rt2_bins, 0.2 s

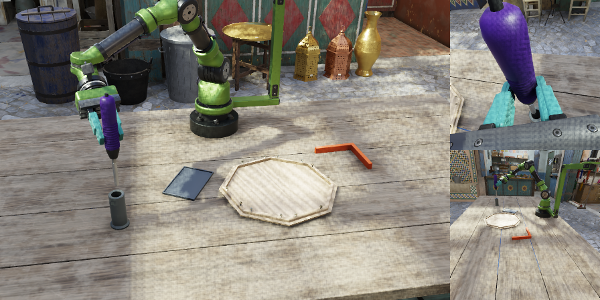R 486 -308 1008, 81 28 -52, 32 -95 0, 34. Camera 1481 -205 1527, -86 14 -50, 16 99 1

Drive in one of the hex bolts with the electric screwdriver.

0 121 146 130 128 122 143 254
